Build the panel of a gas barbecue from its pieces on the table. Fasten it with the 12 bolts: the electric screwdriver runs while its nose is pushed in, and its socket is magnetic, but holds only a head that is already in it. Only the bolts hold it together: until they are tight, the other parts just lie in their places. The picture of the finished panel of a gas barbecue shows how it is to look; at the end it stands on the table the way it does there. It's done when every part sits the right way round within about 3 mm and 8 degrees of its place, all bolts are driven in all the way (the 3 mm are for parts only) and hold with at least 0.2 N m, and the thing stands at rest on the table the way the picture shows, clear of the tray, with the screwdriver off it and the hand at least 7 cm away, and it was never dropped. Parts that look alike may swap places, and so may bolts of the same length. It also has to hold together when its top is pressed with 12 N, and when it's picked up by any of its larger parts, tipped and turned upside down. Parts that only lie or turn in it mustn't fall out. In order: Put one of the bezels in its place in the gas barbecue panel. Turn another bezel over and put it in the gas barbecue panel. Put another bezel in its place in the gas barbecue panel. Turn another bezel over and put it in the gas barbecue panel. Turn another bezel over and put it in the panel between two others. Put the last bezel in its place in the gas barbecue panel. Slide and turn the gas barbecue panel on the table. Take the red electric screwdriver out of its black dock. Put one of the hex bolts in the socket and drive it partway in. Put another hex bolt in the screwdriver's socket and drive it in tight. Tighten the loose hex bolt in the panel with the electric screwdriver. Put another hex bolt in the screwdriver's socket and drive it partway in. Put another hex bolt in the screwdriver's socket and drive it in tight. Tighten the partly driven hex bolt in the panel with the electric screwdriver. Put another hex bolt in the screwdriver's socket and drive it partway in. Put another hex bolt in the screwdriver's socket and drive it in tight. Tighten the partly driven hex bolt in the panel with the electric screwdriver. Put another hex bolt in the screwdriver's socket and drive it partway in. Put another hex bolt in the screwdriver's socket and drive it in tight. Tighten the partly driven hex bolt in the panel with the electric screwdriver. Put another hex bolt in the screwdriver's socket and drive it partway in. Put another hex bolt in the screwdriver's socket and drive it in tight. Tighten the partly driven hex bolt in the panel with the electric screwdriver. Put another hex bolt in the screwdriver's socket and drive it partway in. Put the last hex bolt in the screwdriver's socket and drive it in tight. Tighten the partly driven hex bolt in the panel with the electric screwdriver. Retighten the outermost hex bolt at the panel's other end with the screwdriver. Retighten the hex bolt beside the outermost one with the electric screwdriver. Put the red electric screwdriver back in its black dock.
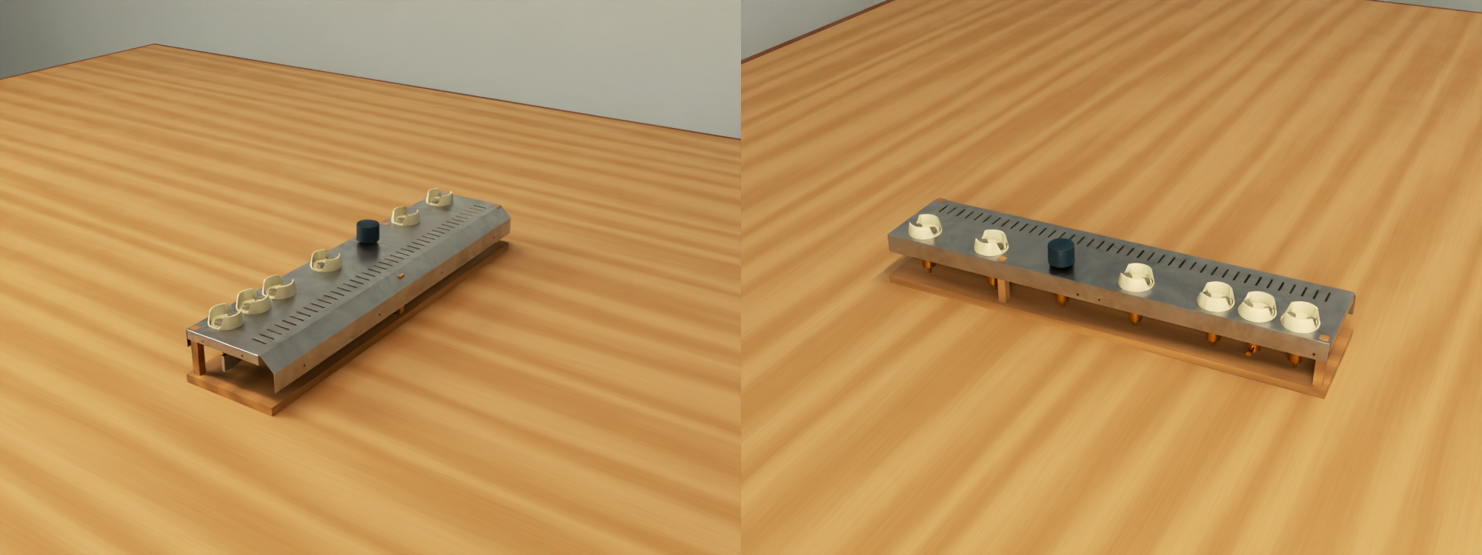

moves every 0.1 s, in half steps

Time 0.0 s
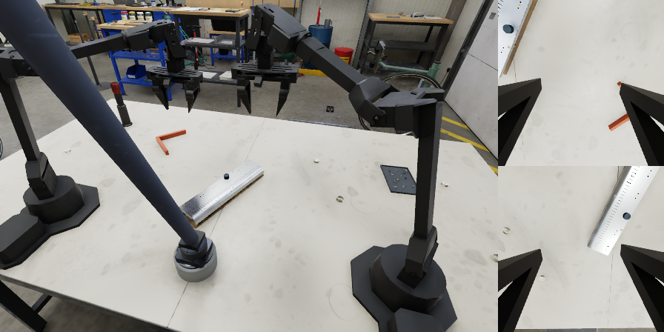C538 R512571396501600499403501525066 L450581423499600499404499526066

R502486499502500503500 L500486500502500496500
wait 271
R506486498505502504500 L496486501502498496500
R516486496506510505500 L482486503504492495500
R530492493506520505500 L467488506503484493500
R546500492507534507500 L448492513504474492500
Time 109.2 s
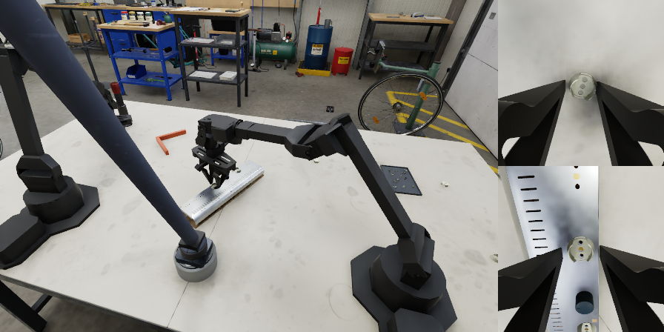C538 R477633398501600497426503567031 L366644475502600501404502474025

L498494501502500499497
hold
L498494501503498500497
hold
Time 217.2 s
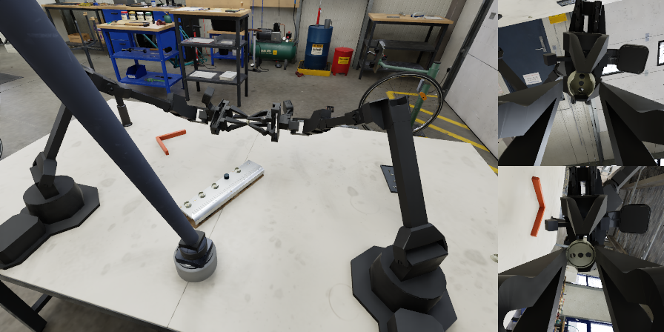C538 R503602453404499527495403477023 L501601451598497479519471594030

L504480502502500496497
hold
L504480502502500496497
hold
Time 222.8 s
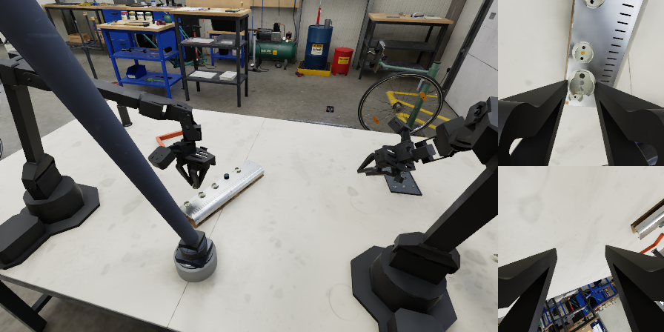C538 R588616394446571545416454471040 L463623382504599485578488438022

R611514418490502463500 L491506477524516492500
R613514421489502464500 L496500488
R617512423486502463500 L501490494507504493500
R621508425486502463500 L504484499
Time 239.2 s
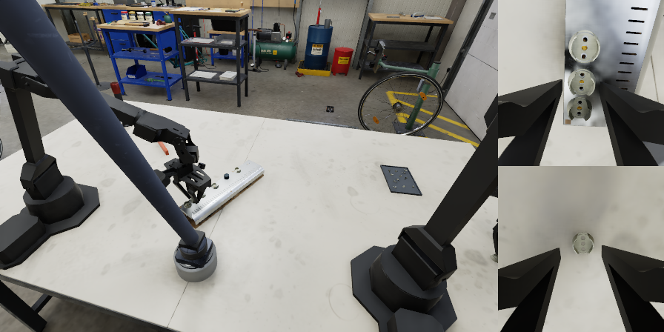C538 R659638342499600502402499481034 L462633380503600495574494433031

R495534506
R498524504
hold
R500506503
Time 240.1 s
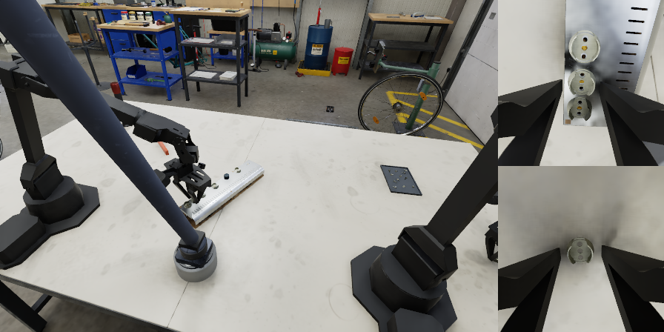C538 R658643342498600502402499482032 L462633380503600495574494433031

R501498502502500499497
R501498502
R501498502500500500497
hold
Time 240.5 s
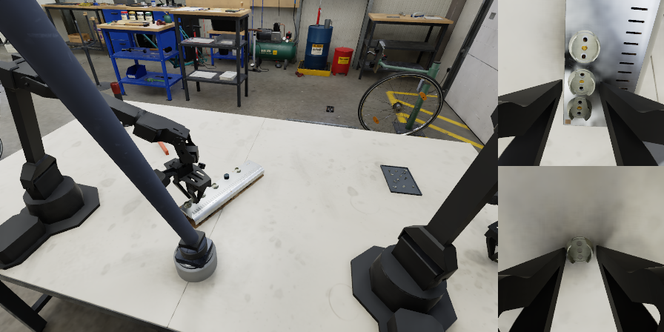C538 R658643342498600503402499482026 L462633380503600495574494433031

R501498502500500500497
hold
R501498502500500500497
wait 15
R504494502500500497500 L507480500
R510484503501500494500 L509472499500500493500
R512474503503500493500 L510464500
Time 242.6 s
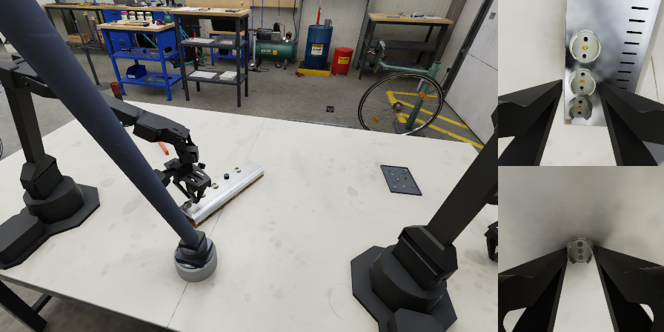C538 R658643342498600503402499482023 L462633380503600495574495433031

R511466505 L512458499
R506460505 L508452501499498491500
R493460510501502494500 L500450507500492493500
R476464518502504496500 L488448518500484493500
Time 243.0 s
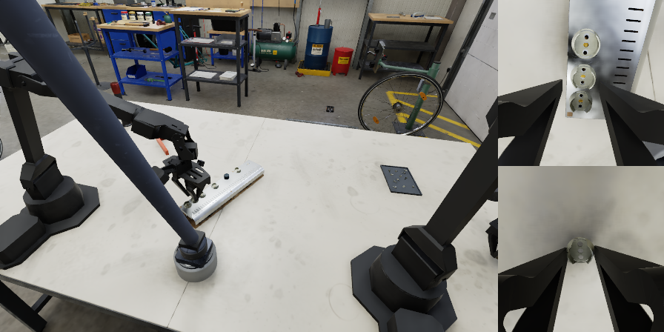C538 R657640343499600503401499483023 L461630380503600495575494434031

R454466528500506497500 L477446534499472496500
R434470538500510497500 L462448550499460496500
R415472549500512497500 L446450566499448498500
R398474556499514498500 L436454578499438496500
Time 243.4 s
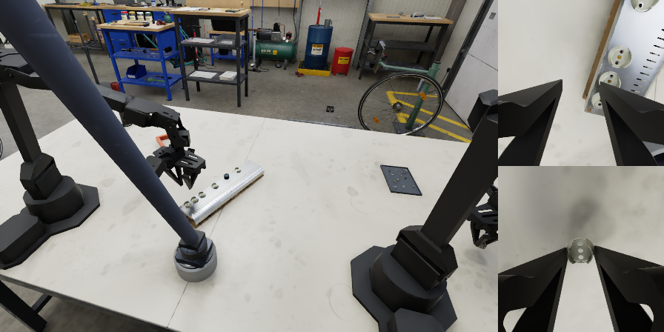C538 R646637349499600503401499490023 L455624387504600495588495453031

R388476561500516500500 L425456588499432498500
R382480562500516500500 L420458594499426498500
R381482564500516500500 L417460597499424498500
R378482563500516500500 L417460597500424497500
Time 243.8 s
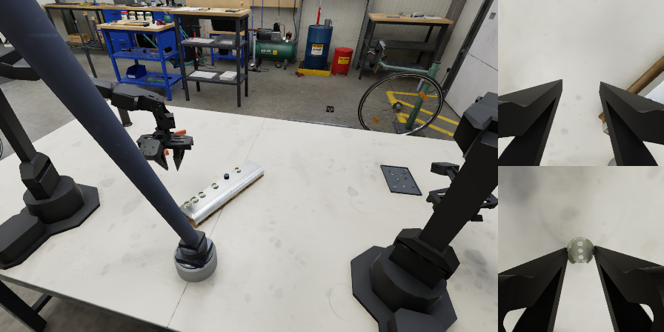C538 R630634358498600502400498500023 L444621400504600496599495487031

R377482566500516500500 L417460597500426497500
R377482566499516498500 L416460595500426497500
R379480568502514499500 L416460592500428497500
R379478568502514499500 L421462586500432497500
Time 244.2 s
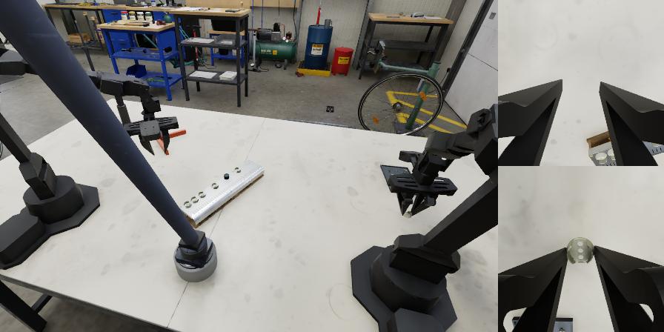C538 R608632370497600500401497513023 L430616417505600497594496533031

R380478569502514499500 L432464576500440497500
R379478572502516499500 L445470564502452499500
R378482570499516498500 L459476546502464499500
R377482572499516498500 L473478534502476499500
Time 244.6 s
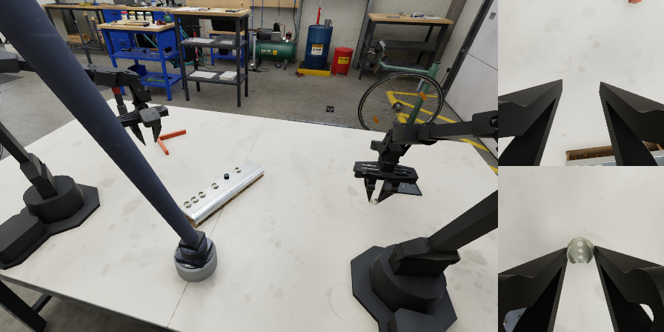C538 R589630380498600500403498524023 L421613427505600498582498557031

R377482572500516500500
R378482573502516499500 L497480512504494495500
R379482575502516499500
R377482576502516499500
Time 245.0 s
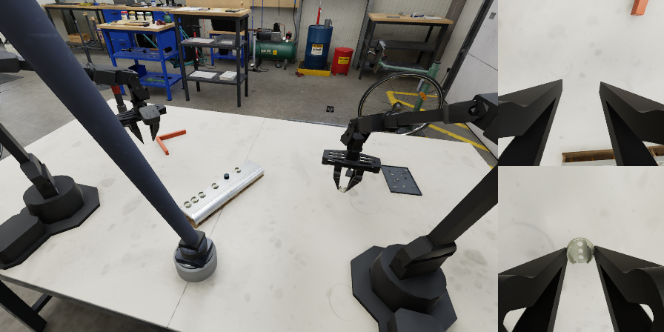C538 R570629390499600499406499535023 L419613428504600497580498560031

R377480576503516500500
R376478574503518500500
R375476570503518500500
R371476568503518500500
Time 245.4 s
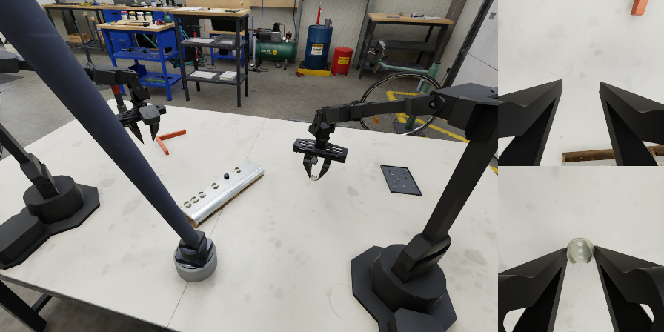C538 R554627400499600498410500544023 L419613428504600498580498560031

R371476568503516500500
R371476571503516500500
R372476572501518502500
R373476574501518502500
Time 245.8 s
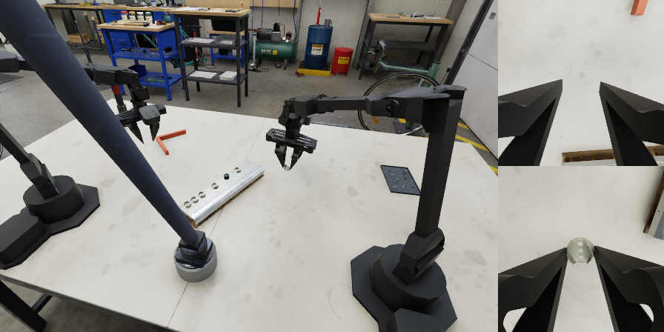C538 R531625412499600498416500554023 L419613428504600498580498560031

R374476571501518502500
R377476569503518500500
R385482563503516500500
R398488556504514502500
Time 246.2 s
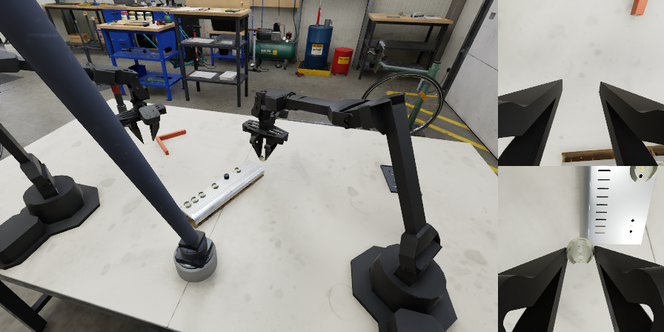C538 R513624422500600498422501563023 L419613428504600498580498560031

R418494547504510502500
R438498537504508502500
R458500528502506503500
R472500520
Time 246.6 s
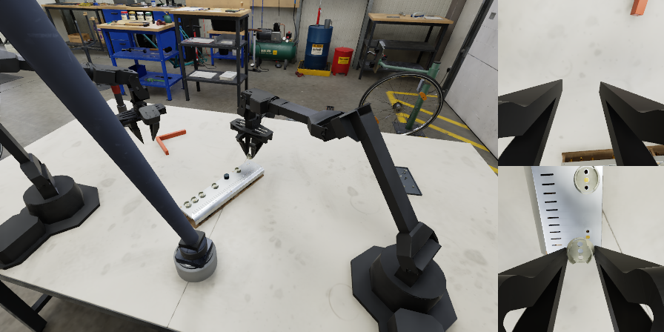C538 R504626427500600498425501566023 L419613428504600498580498560031

hold
hold
hold
R492484503
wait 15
L504484505
hold
hold
hold
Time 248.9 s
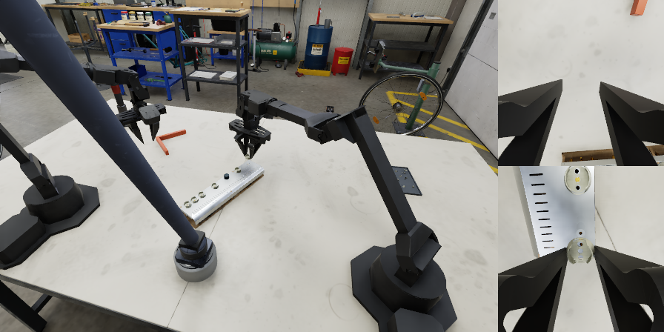C538 R503627428499600497426501567023 L419613429504600498580498560031

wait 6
R494488502
R496500501501500504500
R497510500497500507500
R499516498
R501514502496498505500
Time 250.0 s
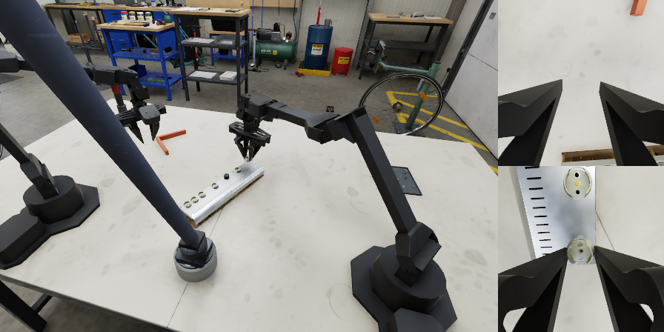C538 R503629428497600496425501566023 L419613429504600498580498560031

R501508504
R500504503
hold
hold
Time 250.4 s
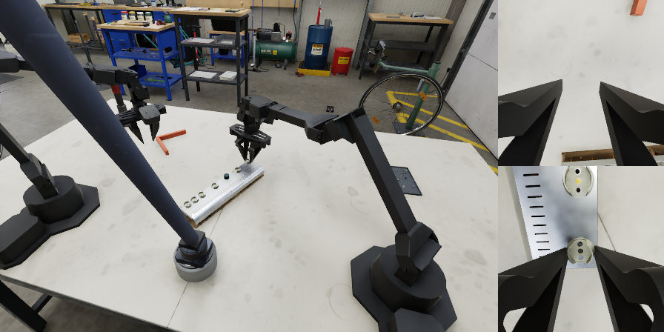C538 R503631428497600495425501566023 L419613429504600498580498560031

hold
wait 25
R497490502502500503500
hold
R497490502501500502500
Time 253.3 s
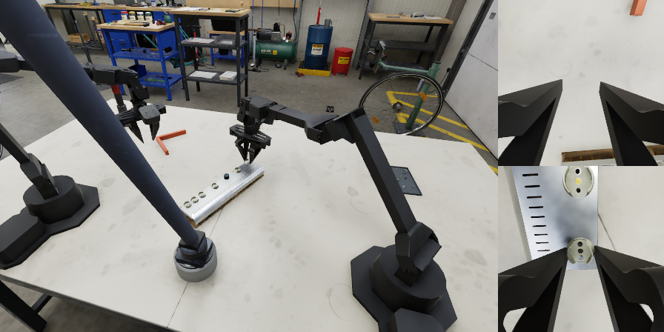C538 R503632428497600495425501566023 L419613429504600498580498560031

R495490504502500499500
R494490505501500494500
R493490507501500492500
R492490506501500492500
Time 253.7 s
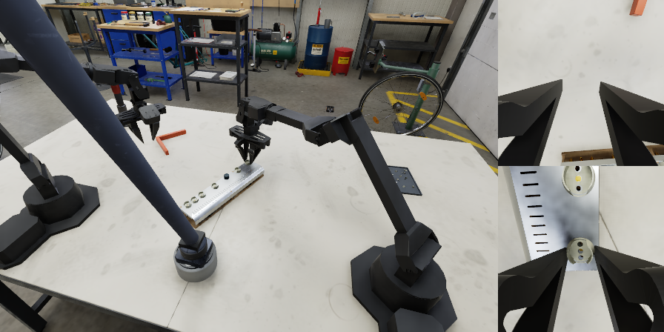C538 R503632428499600493425504566023 L419613429505600498580498560031

R494492505
R494488505503500498500
hold
hold
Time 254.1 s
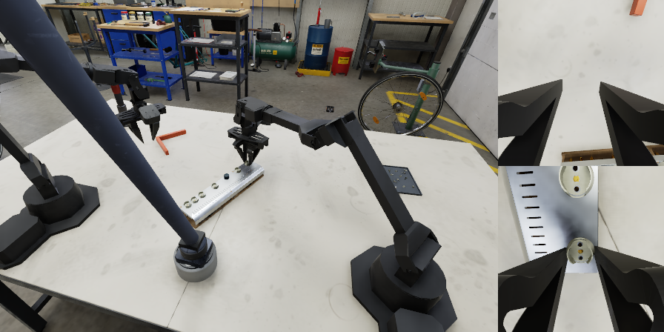C538 R503633428503600493425507566023 L419613429505600498580498560031

hold
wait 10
R495486504
hold
hold
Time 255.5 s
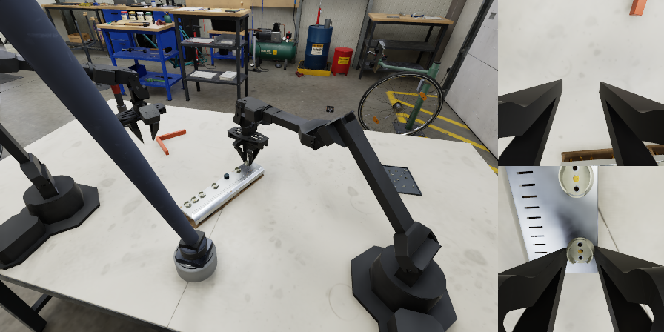C538 R503633428503600493425508566023 L419613429505600498580498560031

L504486505
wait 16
R495484504
R495478504505500504500
R495474504505500504509
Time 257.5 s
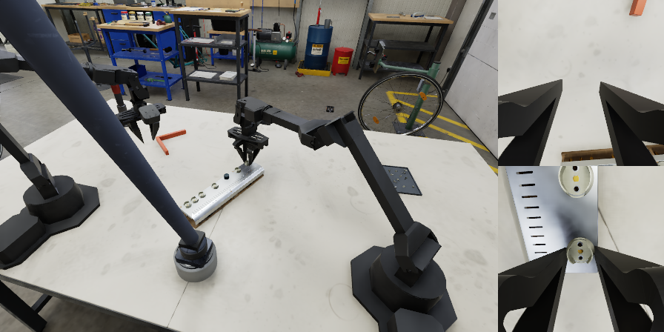C538 R503633428504600493425508566023 L419613429505600498580498560031

hold
hold
hold
hold
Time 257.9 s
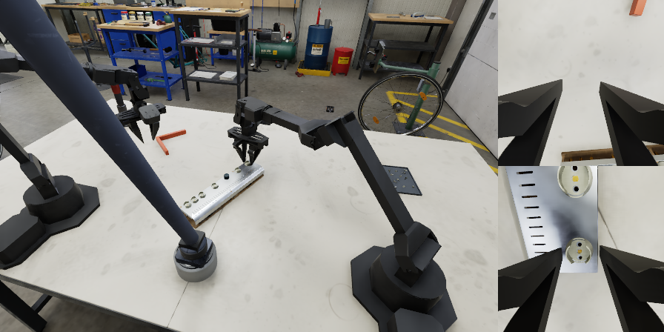C538 R503633428503600493425507566032 L419613429505600498580498560031

hold
hold
hold
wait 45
R495472504 L505488504502498496503
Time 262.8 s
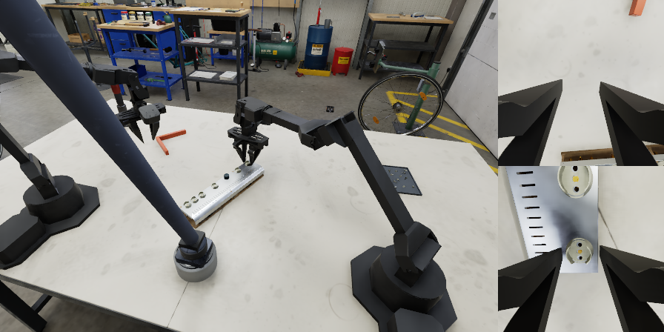C538 R503633428504600493425508566032 L419613429505600498580497560031

R495462506506500505500 L514490502
R493448507507500507500 L526492499502496496500
R493440507 L546496492500492497500
R493434507 L567500484500490497500
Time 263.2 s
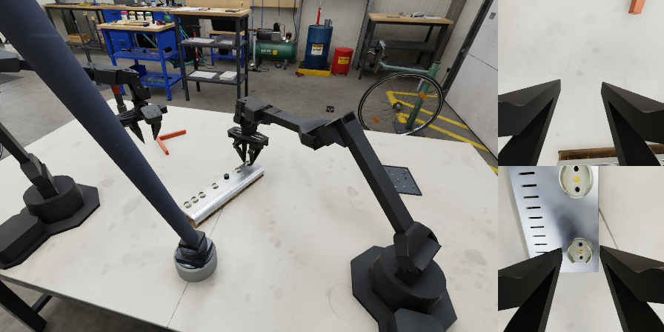C538 R503633428504600492425508566032 L421613428505600498579497562034

R505432506507502507500 L587502477500486497500
R520432503 L603502472502484496500
R540428501509506506500 L614504467502480496500
R560430498509508506497 L622506464502480496500
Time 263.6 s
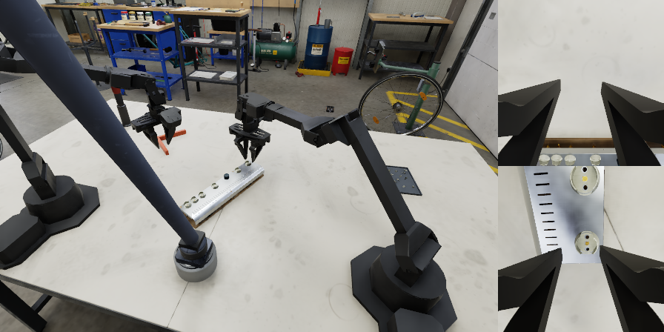C538 R505629427503600492426508567032 L435615423505600497571498570034

R584436496509510506500 L625506462500480497500
R603440492509512506497 L626504463500480497500
R621446490509514506497 L626504463500478497500
R632452489509516506500 L625504462500478497500
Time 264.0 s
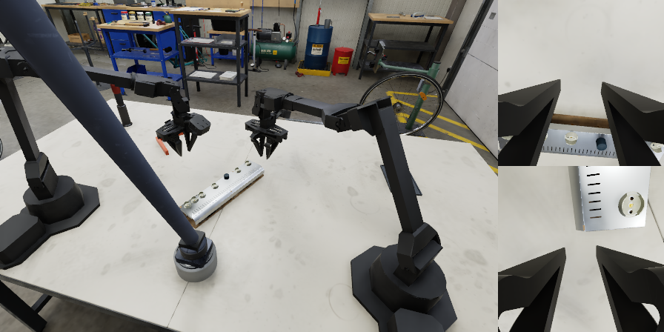C538 R519625425502600493430507571026 L454617417505600498562499579034

R635460489509516506497 L625502462499478496500
R635466489511514505500 L624502463499478496500
R635472489510514503497 L618504465498480497500
R634476487510514503500 L607510467499482498500
